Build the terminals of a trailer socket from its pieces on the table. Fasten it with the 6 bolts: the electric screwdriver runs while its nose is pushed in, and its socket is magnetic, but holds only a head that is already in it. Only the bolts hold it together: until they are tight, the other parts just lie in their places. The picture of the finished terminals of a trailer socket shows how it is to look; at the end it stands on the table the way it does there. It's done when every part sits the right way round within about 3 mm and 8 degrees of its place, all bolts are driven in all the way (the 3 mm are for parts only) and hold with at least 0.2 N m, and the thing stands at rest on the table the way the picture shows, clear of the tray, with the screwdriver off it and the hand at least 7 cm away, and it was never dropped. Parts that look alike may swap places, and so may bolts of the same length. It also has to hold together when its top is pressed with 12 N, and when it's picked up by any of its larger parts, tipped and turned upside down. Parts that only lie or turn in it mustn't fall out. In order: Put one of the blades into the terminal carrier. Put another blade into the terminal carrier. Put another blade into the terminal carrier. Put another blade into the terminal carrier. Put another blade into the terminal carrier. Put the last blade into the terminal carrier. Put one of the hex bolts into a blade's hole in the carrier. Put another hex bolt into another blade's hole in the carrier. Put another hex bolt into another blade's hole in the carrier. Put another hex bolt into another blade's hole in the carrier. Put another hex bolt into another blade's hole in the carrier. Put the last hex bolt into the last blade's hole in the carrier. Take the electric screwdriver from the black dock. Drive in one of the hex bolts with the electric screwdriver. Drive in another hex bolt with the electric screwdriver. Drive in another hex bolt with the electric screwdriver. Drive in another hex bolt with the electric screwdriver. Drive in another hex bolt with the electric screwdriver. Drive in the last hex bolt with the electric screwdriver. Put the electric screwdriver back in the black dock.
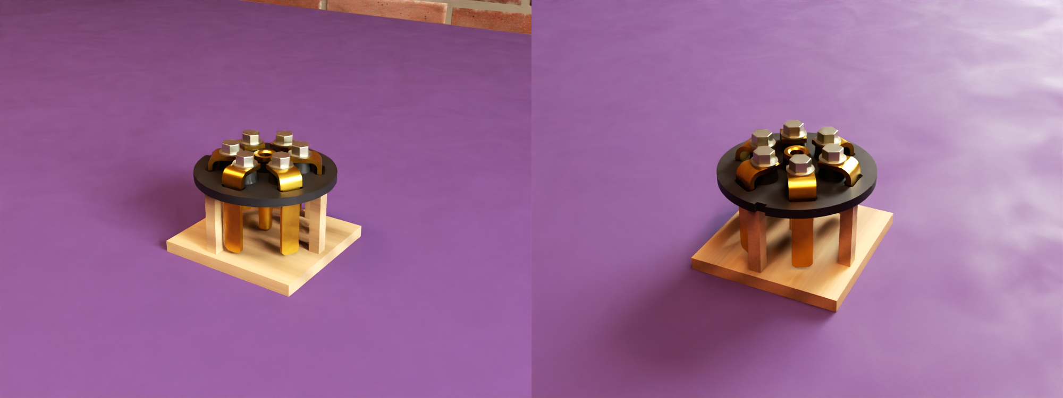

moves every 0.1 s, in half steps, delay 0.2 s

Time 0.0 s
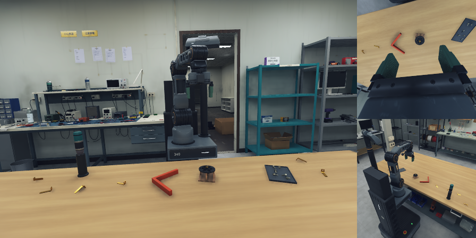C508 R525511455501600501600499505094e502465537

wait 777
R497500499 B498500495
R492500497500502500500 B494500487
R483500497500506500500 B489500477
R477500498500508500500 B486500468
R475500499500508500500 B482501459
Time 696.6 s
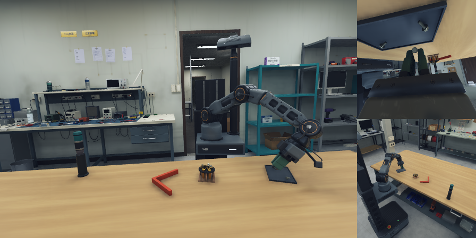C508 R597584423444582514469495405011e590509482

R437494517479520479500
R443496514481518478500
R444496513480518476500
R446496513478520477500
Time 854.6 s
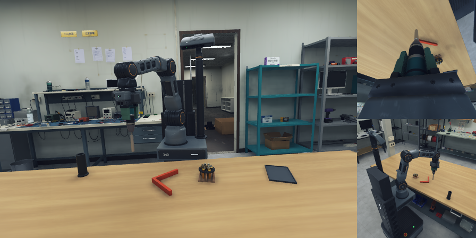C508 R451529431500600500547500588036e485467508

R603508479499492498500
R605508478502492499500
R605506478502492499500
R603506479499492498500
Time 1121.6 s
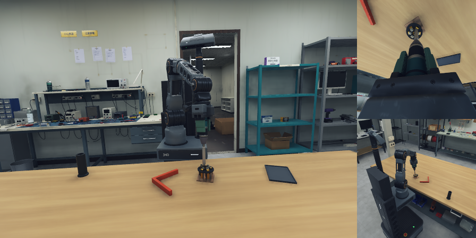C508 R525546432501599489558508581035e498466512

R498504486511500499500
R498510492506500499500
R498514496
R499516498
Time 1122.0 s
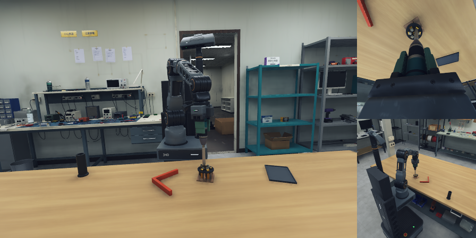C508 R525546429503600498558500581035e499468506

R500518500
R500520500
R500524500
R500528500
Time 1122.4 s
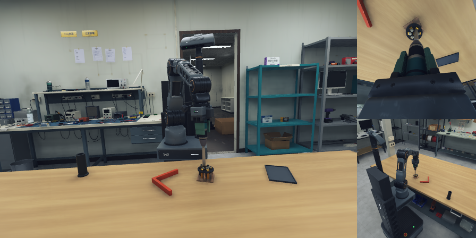C508 R524547428503600499558498582035e499468505

R500530500
R500532500
R500534500
hold
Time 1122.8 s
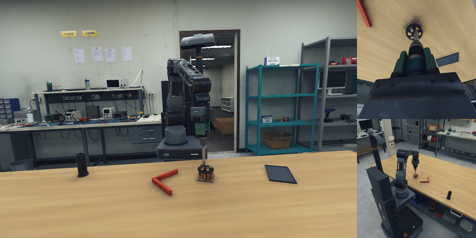C508 R524548428504600499558499582035e499468505

R500536500
hold
R500538500
hold
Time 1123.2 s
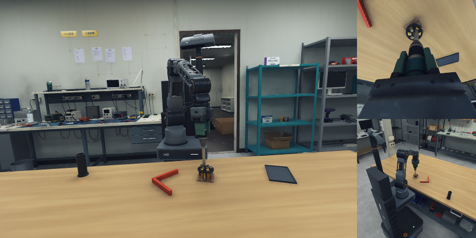C508 R524548428504600499558499582035e499468504

R500538500
hold
R500538500
R500538500
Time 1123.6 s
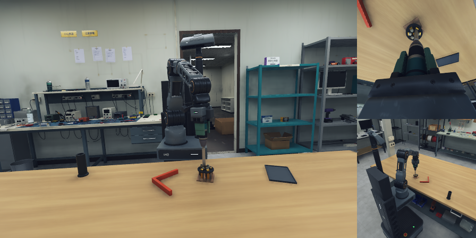C508 R524548428504600499558499582035e499468504

hold
R500538500
hold
hold
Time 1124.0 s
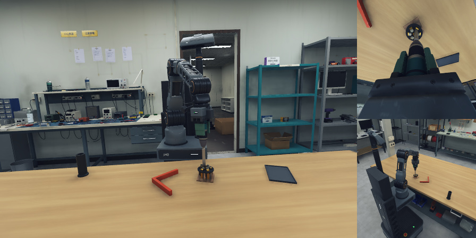C508 R524548429504600499558499582035e499468504

hold
hold
hold
hold
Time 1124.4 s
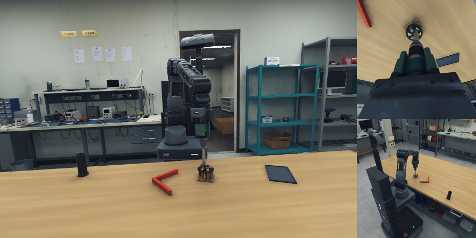C508 R524549428503600499558499582035e499468504

R500538500
R500536500
hold
hold
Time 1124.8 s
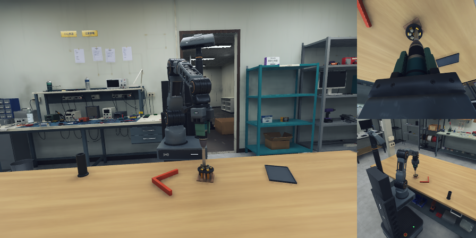C508 R524549428503600499558499582035e500468504

hold
hold
hold
hold
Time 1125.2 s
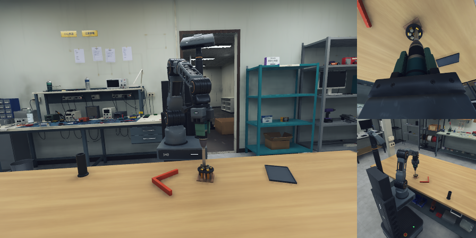C508 R525549428503600499558499582035e500468504

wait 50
R500538500
R501542497503500501500
R501544493505500502500
R503546488511500504500
R505548482514500506500
R507548477520500508500
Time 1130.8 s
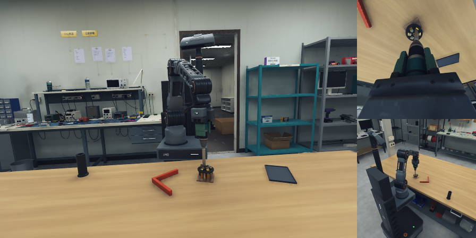C508 R525549428503600501558497582035e500469503

R507550472522500509500
R509554467527500509500
R510556466528500511500
R511558468528500511500
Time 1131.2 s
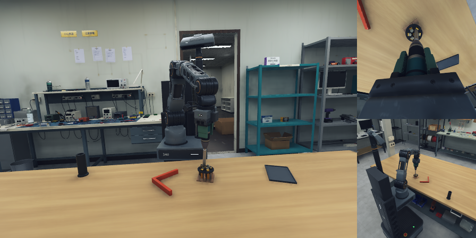C508 R526549423498599515558489581035e503473493

R510558471525500510500
R508552474520500508500
R504544480513500505500
R503534488508500503500
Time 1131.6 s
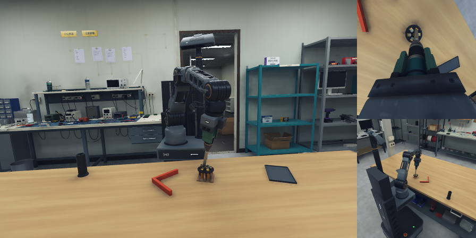C508 R529551416490593536559477577035e508484478

R502522495501500502500
R501510502
R499498503
R499490503493500499500
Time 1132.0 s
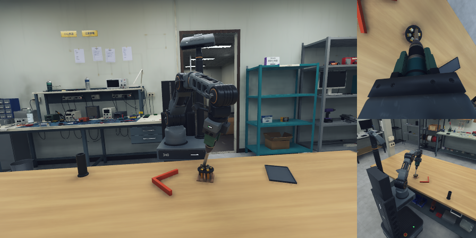C508 R530552413487589544560472575035e511492470

R498484505493500499500
R497480508492500497500
R494476512489500496500
R492478520482500495500
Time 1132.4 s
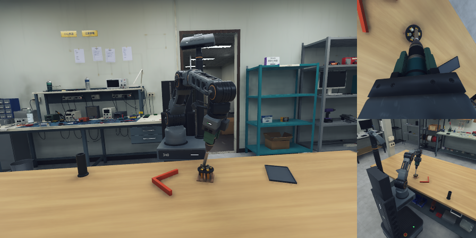C508 R530550414488591540560475576035e510489473

R489478528476500492500
R486478536472500489500
R485484538471500490500
R485488538472500491500
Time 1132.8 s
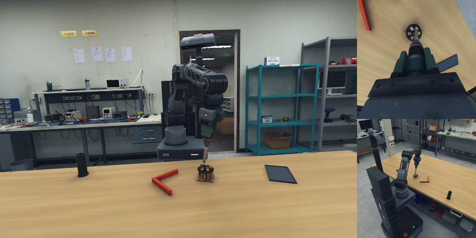C508 R528545418494596526559483579035e507480483

R485490534474500492500
R489492528479500493500
R492496520486500494500
R494498512492500497500
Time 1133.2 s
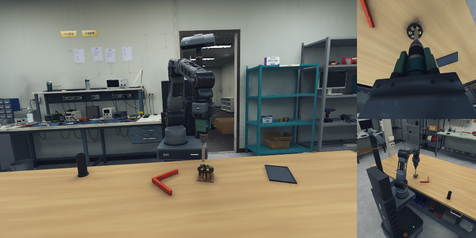C508 R524543426501600505558495581035e501470500

R496500506496500500500
hold
hold
hold
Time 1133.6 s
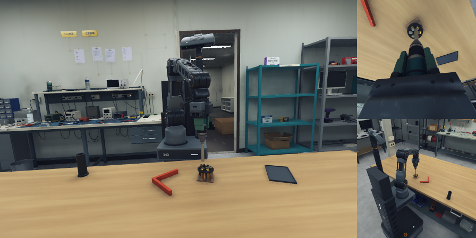C508 R523543428503600499558499581035e499468507

hold
hold
hold
R500498500499500498500
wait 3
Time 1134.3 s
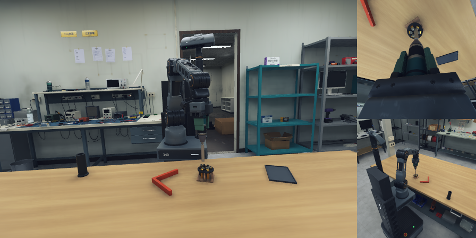C508 R524543428503600499558499581035e499468507

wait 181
R498498501500498500500
R498498501500496500500
R496498502497492499500
R495496503495488498500
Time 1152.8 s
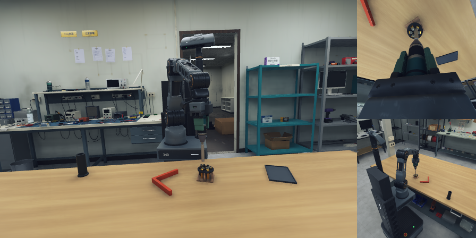C508 R523543428503600499557499582035e498468507

R491496504495484498500
R488496503494480496500
R487498502494478496500
R487498502494478496500
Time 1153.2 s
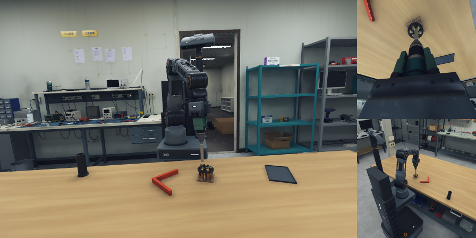C508 R522543429505600496549501587035e498467509

R487500502494480496500
R490500503494482496500
R492500502495484498500
R494500501497488499500
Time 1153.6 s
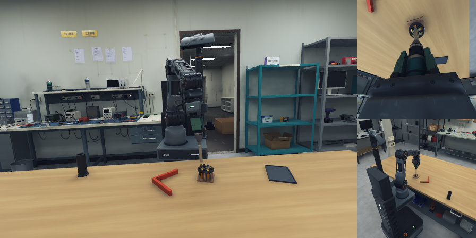C508 R519543429509599492535504594035e496466511

R496502500497492499500
R498504501497494499500
R498504501
R500502500
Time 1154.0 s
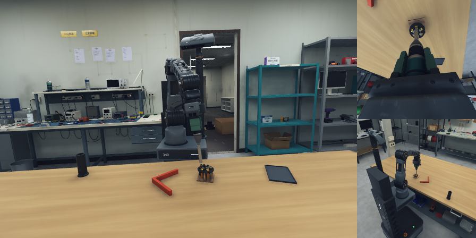C508 R518544429511599490527507596035e496466513

hold
R500500500
hold
hold
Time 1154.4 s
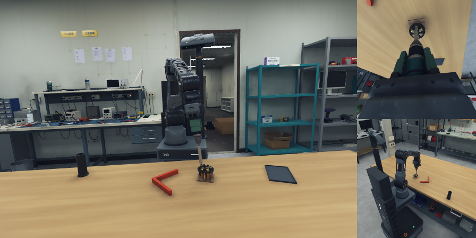C508 R518545429511599490526507596035e496466512

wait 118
R500498500502500499500
hold
R500500500
R500500500500498500500
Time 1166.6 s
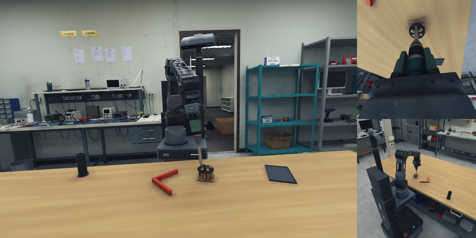C508 R518545429512599491526506596035e496466512

hold
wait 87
R498500501
hold
R500500500
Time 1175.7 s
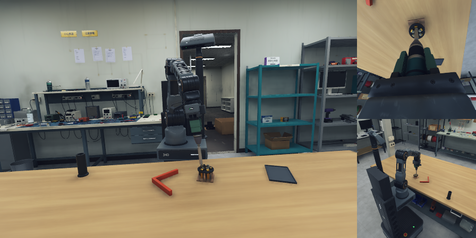C508 R518545429512599491525506597035e496466512

R502500499
hold
R500500500
R500502500
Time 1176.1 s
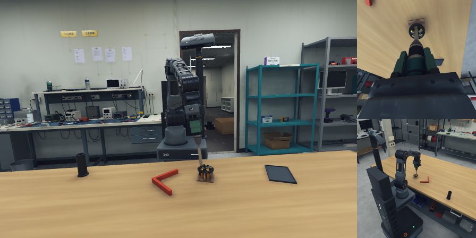C508 R518546429512599491525506597035e496466512

hold
R500500500
R500500500
hold
